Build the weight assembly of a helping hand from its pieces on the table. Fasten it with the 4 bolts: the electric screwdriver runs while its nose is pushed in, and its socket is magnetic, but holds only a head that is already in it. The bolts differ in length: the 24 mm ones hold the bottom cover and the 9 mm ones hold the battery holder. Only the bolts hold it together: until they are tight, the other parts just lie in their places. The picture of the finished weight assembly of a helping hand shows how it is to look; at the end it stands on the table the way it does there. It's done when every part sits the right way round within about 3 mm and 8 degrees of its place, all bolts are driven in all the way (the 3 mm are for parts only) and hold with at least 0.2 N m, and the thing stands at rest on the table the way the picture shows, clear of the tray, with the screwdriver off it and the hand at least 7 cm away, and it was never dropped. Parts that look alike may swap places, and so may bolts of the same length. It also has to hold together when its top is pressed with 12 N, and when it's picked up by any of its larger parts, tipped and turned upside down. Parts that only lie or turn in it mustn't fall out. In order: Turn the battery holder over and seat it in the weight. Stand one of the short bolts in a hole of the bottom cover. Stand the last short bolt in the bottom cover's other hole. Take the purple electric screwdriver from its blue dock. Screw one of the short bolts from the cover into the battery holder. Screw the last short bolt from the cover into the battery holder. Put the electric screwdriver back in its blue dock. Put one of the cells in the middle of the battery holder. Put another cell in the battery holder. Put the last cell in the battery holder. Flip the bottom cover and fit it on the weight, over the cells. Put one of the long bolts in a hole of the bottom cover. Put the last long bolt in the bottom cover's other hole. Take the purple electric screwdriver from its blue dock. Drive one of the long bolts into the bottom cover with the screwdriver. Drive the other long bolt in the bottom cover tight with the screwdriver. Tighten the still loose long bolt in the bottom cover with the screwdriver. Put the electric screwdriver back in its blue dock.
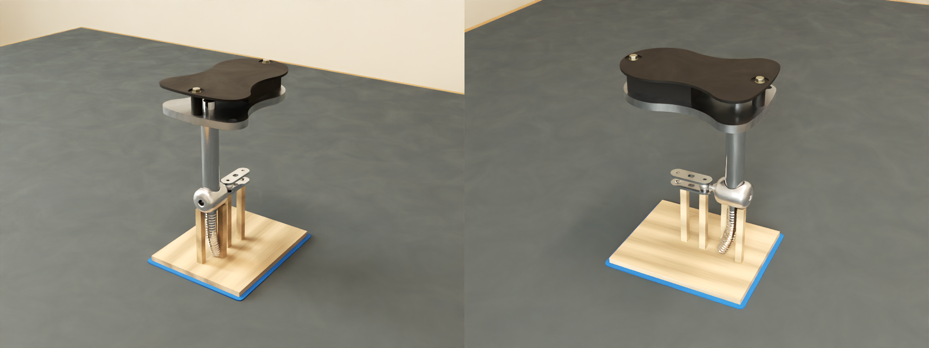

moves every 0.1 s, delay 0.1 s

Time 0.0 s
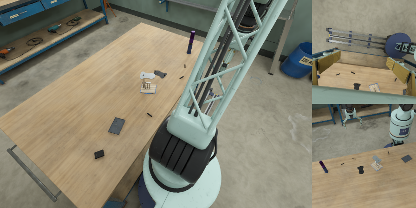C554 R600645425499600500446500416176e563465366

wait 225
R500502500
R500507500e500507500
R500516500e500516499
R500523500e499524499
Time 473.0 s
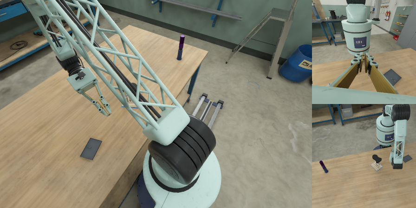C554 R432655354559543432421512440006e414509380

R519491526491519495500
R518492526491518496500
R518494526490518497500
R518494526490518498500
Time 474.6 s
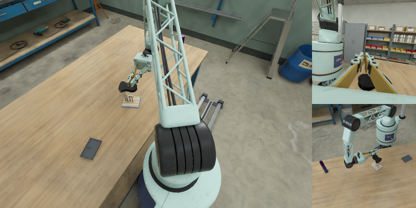C554 R462647397464494407407503535006e495541437

R512512520493517506500
R510513515494515505500
R508513510495512504500
R504508505497507503500
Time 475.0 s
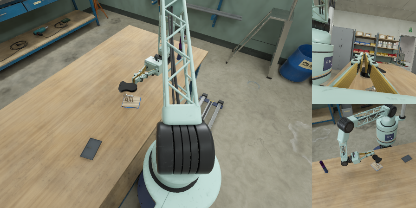C554 R467651405445481419417501556006e513554442

R501504502
hold
hold
hold
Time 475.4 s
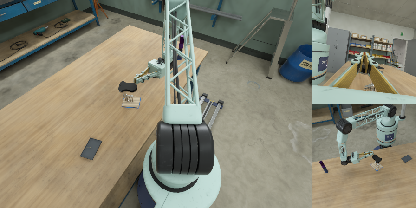C554 R468654407441477423421500561006e517558443

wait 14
R500501500
R500502500
R500503500
R500503500
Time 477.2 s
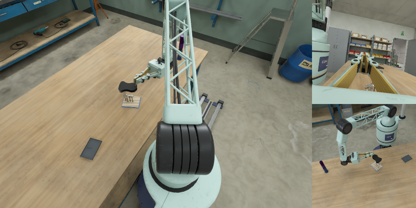C554 R468654407441478423420500561006e517559443

R500504500
R500504499
R500503499
R500502500
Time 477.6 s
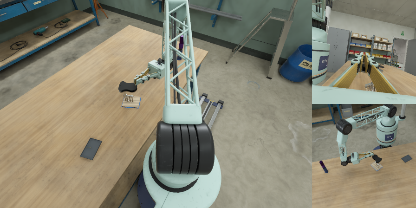C554 R468656407441478423420500561006e517560444

hold
R500501500
R500501500
R500502500
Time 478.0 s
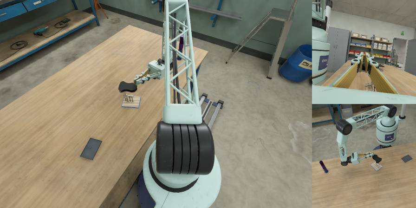C554 R468656407441478423420500561006e517561444

hold
R500503500
R500504500
R500500500500500500500
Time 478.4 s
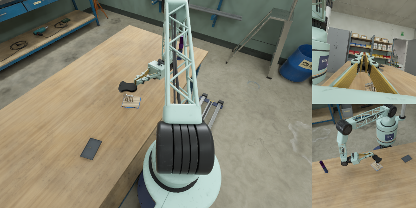C554 R468656407441477423421500561006e517561444

R500500500501500499500
hold
hold
hold
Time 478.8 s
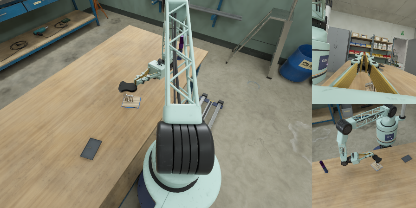C554 R468656407441478423421500561006e517560444

hold
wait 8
R500500500
R500499500
R500498500
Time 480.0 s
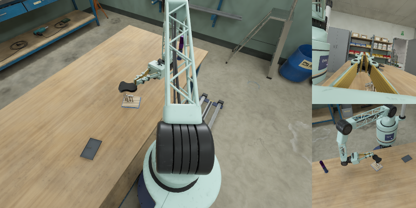C554 R468656407441478423421500561006e517561444

R500498500
hold
hold
R500501500
hold
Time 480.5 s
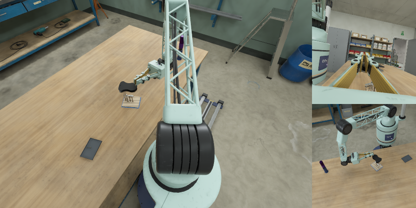C554 R468656407441478423421500561006e517560444

R500502500
R500502500
R500502500
hold
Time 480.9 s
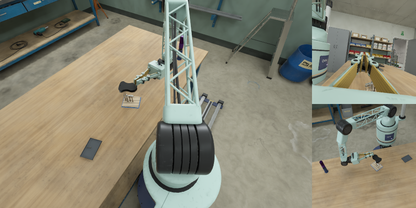C554 R468656407441477423420500561006e517561444

R500502500
R500503500
R500500500500500500500
hold
hold
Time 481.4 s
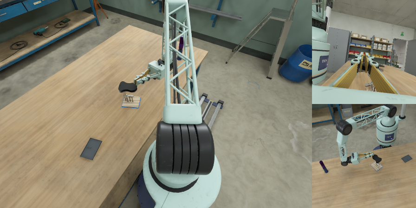C554 R468656407441477423421500561006e517561444

hold
hold
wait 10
R499499500501500499500
R499498500
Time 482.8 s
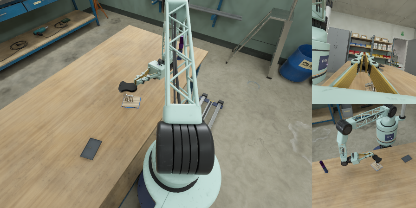C554 R468656407441477423421500561006e517561444

R500498500
hold
hold
hold
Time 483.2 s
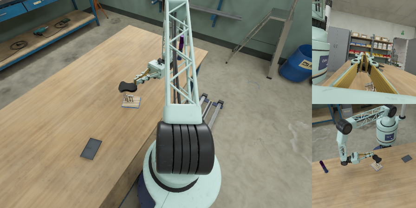C554 R468656407441479422421500561006e517559444

R500501500
R500502500
R501502500
R501502500
hold
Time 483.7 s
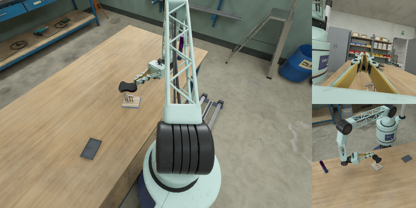C554 R468656407441478422420500561006e517560444

R500502500
hold
R501501500
R501502500
